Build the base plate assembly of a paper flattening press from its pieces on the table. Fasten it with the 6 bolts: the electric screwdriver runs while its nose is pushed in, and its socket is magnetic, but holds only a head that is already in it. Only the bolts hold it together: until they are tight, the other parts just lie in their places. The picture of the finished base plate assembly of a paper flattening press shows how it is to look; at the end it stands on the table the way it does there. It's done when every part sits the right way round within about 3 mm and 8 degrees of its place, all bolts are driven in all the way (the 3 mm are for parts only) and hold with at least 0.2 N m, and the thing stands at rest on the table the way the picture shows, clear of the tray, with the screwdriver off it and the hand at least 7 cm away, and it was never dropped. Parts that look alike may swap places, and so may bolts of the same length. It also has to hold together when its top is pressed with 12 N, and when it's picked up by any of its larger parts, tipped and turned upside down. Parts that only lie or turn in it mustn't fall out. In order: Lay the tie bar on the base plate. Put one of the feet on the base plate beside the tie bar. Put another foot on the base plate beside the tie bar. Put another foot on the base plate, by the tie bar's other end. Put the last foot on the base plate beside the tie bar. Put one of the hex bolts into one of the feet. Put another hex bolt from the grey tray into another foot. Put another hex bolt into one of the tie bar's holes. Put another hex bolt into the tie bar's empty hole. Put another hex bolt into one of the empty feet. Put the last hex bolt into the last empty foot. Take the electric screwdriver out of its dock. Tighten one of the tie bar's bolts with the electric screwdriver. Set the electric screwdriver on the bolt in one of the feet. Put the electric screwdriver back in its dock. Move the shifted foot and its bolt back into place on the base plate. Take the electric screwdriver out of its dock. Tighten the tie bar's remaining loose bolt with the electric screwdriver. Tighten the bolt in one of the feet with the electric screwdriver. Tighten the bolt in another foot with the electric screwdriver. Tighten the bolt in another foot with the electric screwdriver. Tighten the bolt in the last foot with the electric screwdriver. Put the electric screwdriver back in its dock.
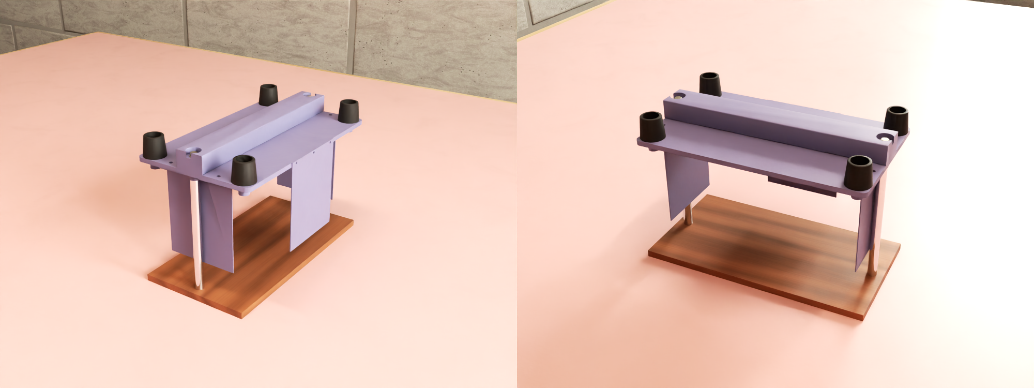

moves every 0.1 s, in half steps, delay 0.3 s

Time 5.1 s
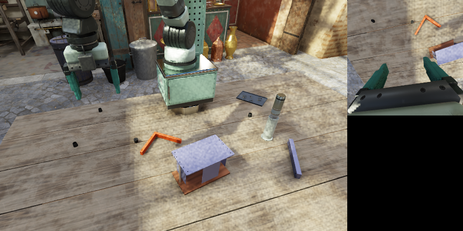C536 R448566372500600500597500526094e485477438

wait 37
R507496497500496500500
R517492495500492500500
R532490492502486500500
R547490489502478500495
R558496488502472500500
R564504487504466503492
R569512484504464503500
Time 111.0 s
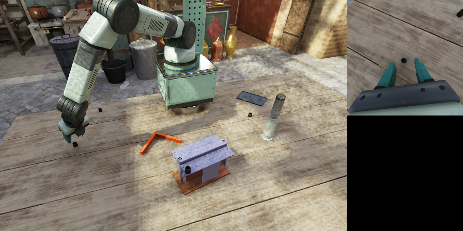C536 R394637405461587531561500579050e461521408

hold
R500500500
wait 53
R500500500500500500497
R498504500
R496510499500500502497
R492520498
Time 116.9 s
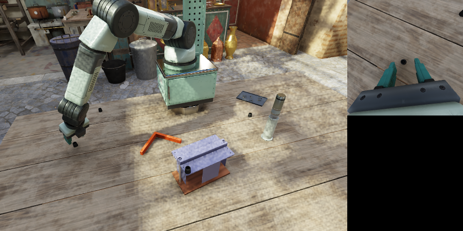C536 R394639405461587531561500579050e461522408

R490530498500500500497
R492532498
R494532499500500500497
R496522497
R498512500500500500497
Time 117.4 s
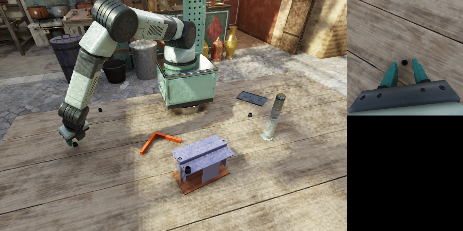C536 R392644405460586531561500579041e459528406

R500506500
R500502500500500500497
hold
R500500500500500500497
hold
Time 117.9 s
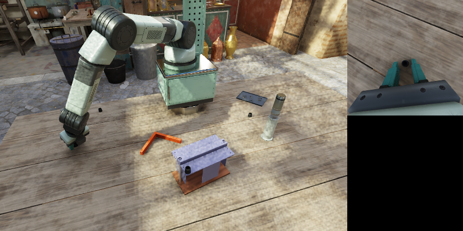C536 R391648405460586531561500579035e458531406

R500500500500500500497
R500500500
R500500500500500500497
hold
R500500500500500500497
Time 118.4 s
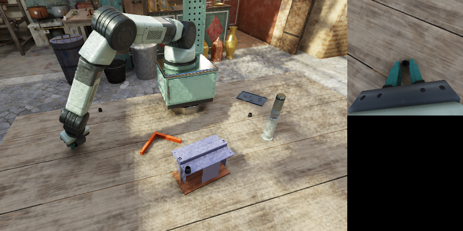C536 R391648405460586531561500579026e458531406

hold
R500500500500500500497
hold
R500500500500500500497
hold
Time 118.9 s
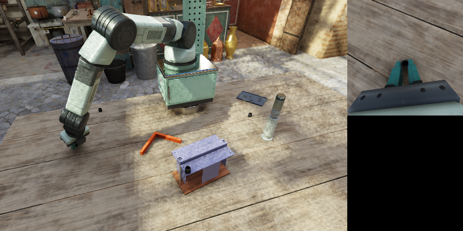C536 R391648405460586531561500579020e458531406

hold
hold
hold
hold
hold
Re492496507
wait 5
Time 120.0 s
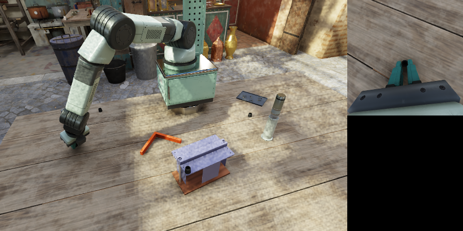C536 R391648405460586531561500579017e457531407

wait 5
R500498500
R502490498
R507478495500502500500
R515462489500504500500
R528448481500508500500
R549442471500512500500
R565442461500516500500
R575450454502518500500
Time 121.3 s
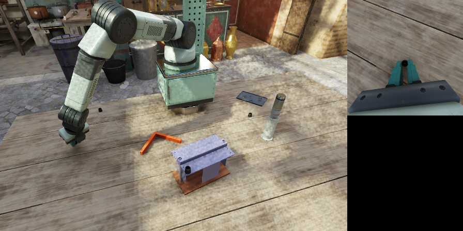C536 R395640403461586532564500577017e461524407

R580458451502520500500
R584462452500520500500
R588462451500522500500
R587466455500524498500
R590466451500524498500
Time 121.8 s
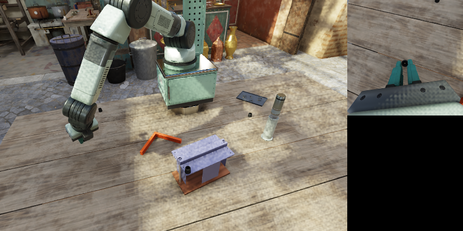C536 R413628392466586538575501567017e471516405

R589472457500524500500
R589476464500524500500
R589476466500524498500
R591476464500524498500
R592474468500526500500
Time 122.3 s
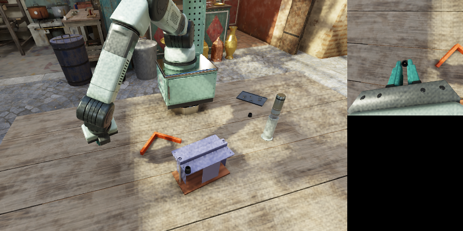C536 R440618378476586544589501546017e487511402

R596474471500526500500
R596476473500526500500
R601476474500526498500
R599478478500526498500
R600484480500528500500
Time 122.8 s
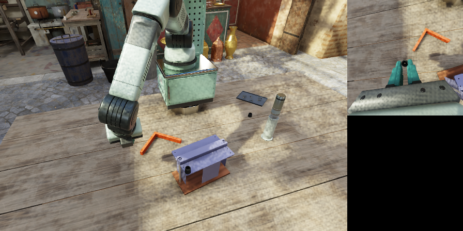C536 R466611370487587548597501524017e498509400

R597500486500526500500
R586514491500522498500
R568526496500518498500
R546532497500514500500
R527528499
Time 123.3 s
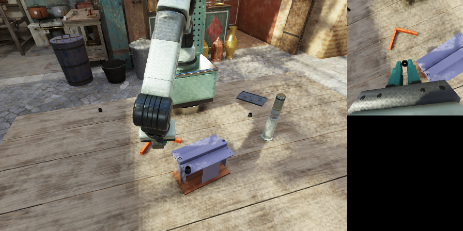C536 R491609365498587550600501502017e506509400

R510516502
hold
hold
R500500498500502500500
hold
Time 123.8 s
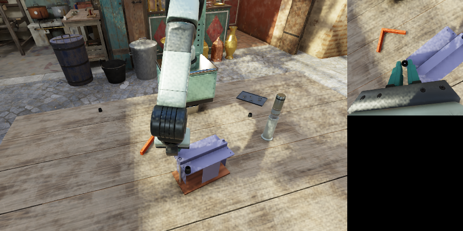C536 R500615365503586550600501493017e510513398

R498500500
hold
hold
hold
hold
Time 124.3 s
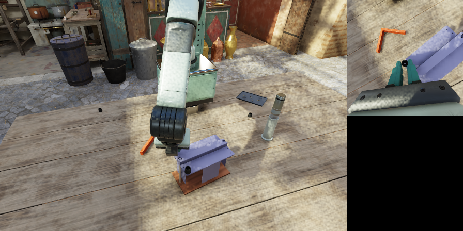C536 R500615365503586550600501492017e509513398

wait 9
R500502500
R500506500
R502510502
R502510502
R500510500
R500510500
R500508500
R500508500
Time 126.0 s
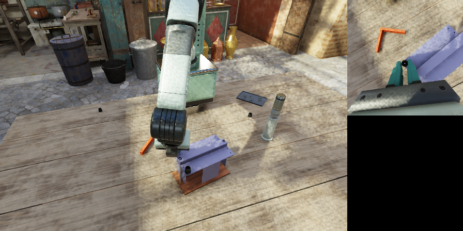C536 R500617365503586550600501492017e509514397

R500508500
R500508502
R500506500
R500506500
R500500500
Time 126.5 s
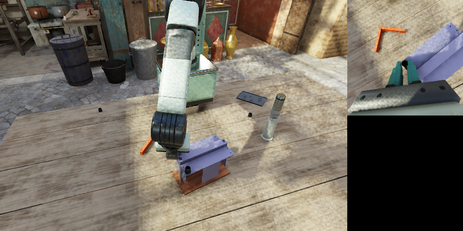C536 R500619365503586550600501492017e509515396

hold
hold
hold
hold
hold
hold
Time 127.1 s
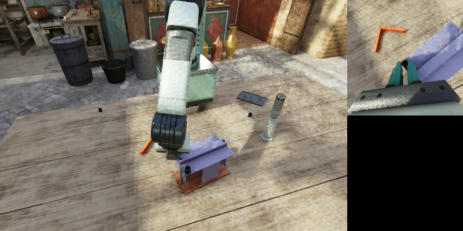C536 R500620365503586550600501492017e509516396

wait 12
R502500498
hold
hold
hold
hold
hold
hold
R500500500500500500509
hold
hold
hold
hold
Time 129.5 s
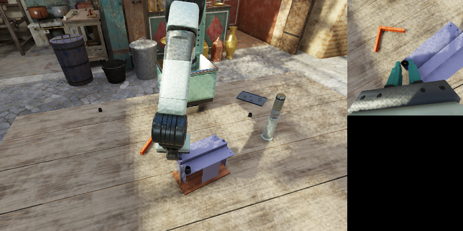C536 R500620365503586550600501492026e509516396

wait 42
R500492500
R498484502
R487472505500498498500
R475460511500498498505
R454456523
R436462534500498500503
R421474537
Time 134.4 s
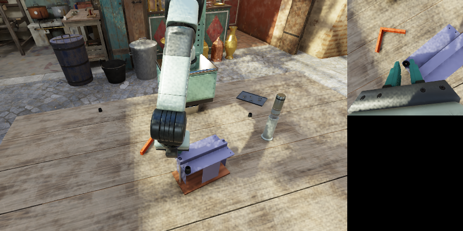C536 R499617366503586550600500493026e509513397

R411486536500498500500
R404498537
R402504537502496500504
R404506539
R407504544500498502505
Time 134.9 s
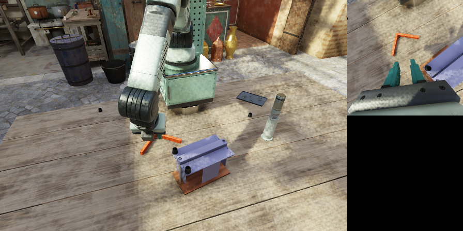C536 R481608374503587550600500495030e500504403

R410504551500498502500
R409506554500496500500
R408512560
R415514562500498500504
R419514567500496502500
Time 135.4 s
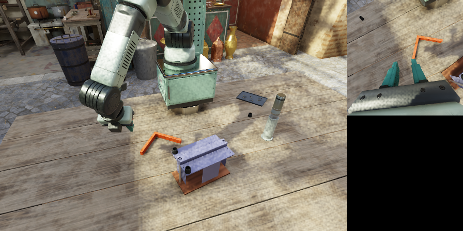C536 R455609386501586550600500497035e488504406

R424510568
R430510573500498500500
R433514578500496500504
R435518586
R441520586500498500500
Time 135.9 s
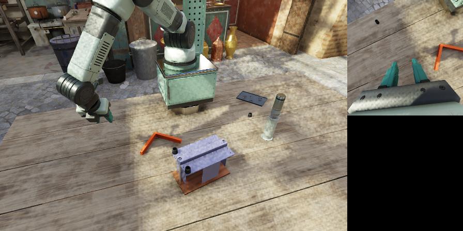C536 R429613406500586550600500500039e472504412

R444522590500498500500
R449522589500496500503
R453524590
R460526596500498502500
R470530596500496502500
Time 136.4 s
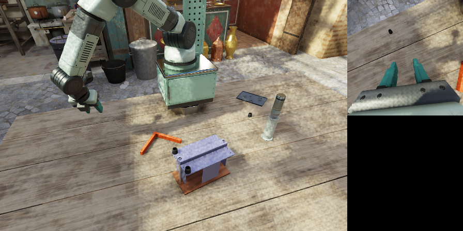C536 R413618429499586550600499503046e460505420

R475536599502496500503
R479540592
R480544588500498500500
R485544572
R493542554
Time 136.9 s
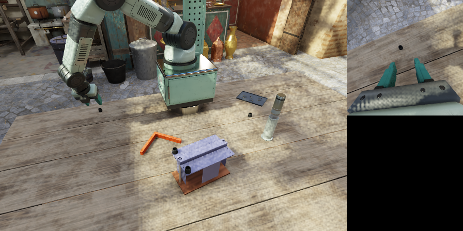C536 R403627456498586551600499506049e448509427

R497534532
R499524516500500502504
R499512504
R500504500
R500500498500498500497
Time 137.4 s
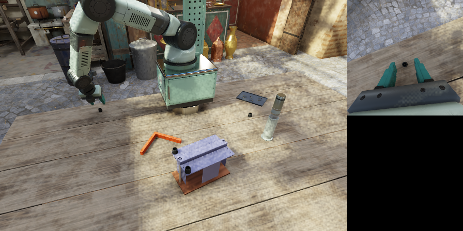C536 R400638471497586550600499506049e441517431

hold
R500500500500500500500
hold
hold
hold
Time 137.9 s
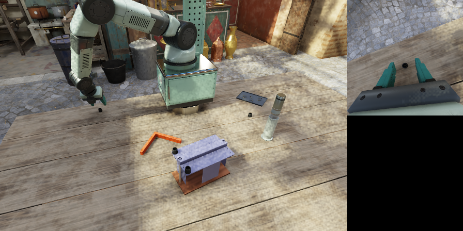C536 R400639471496586550600500507050e441517430

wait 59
R500502500500500500497
R498508498
R497516495
R497524493500500500497
R495530493
R495532493500500500497
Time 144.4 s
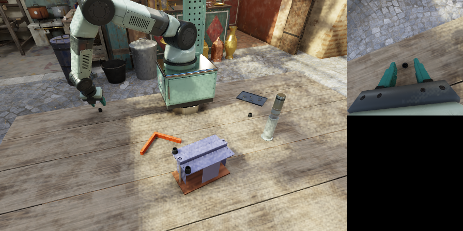C536 R400640471497586550600500507047e440518430

R497528495
R500518498500500500497
R500510498
R500504500500500500497
R500500500
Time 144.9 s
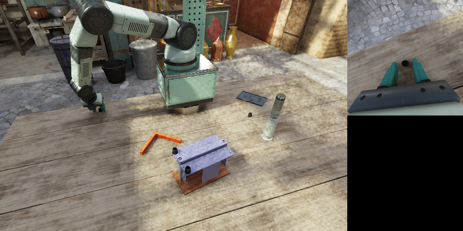C536 R399648469497586551600500507038e438525428

R500500500500500500497
hold
R500500500500500500497
hold
R500500500500500500497
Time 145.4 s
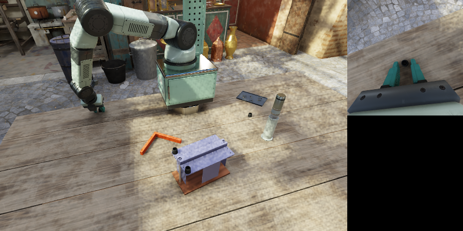C536 R399648469497586551600500507032e438526428

hold
R500500500500500500497
hold
R500500500500500500497
hold
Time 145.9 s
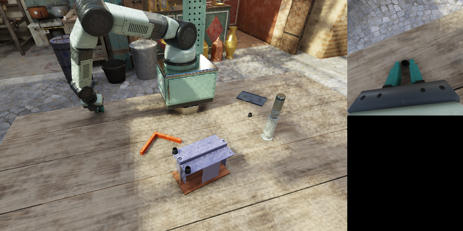C536 R399648469497586551600500507023e438526428

R500500500500500500497
hold
R500500500500500500497
hold
hold
